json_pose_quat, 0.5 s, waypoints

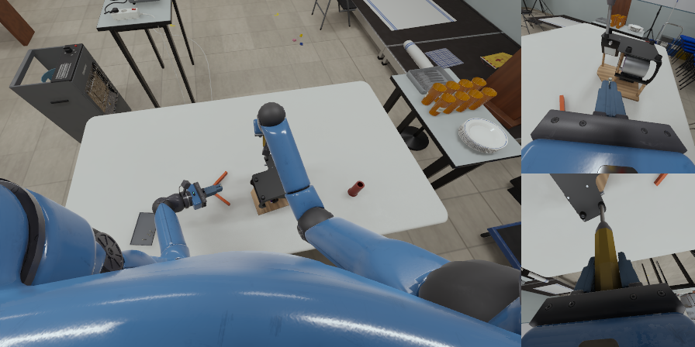R 604 30 333, 45 7 -89, -19 98 -1, 36. L 434 212 158, 55 -79 -28, -82 -57 -1, 2. Base. Camera 91 5 977, 46 4 -89, 9 -100 0
{"right": {"position": [0.604, 0.030, 0.333], "rotation": [0.233, -0.093, 0.968, 0.015], "gripper": 0.036}, "left": {"position": [0.434, 0.212, 0.158], "rotation": [0.277, 0.706, -0.375, 0.533], "gripper": 0.002}, "base": [0.000, 0.000, 0.000]}

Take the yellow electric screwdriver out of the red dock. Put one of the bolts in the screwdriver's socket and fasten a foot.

{"right": {"position": [0.605, 0.031, 0.324], "rotation": [0.236, -0.091, 0.967, 0.021], "gripper": 0.027}, "left": {"position": [0.435, 0.213, 0.157], "rotation": [0.278, 0.706, -0.374, 0.533], "gripper": 0.000}}
